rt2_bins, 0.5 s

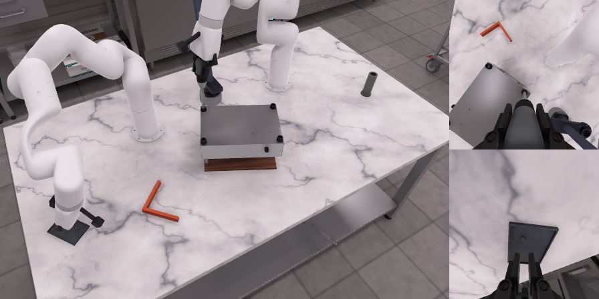R 368 -705 58, -25 -24 -94, 70 -72 0, 13. L 213 -138 351, 5 -29 -96, -99 -16 0, 36. Camera 1110 -552 1049, -58 33 -75, 49 87 0

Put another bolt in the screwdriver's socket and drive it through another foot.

0 128 128 128 128 128 128 218 126 130 128 128 128 128 180
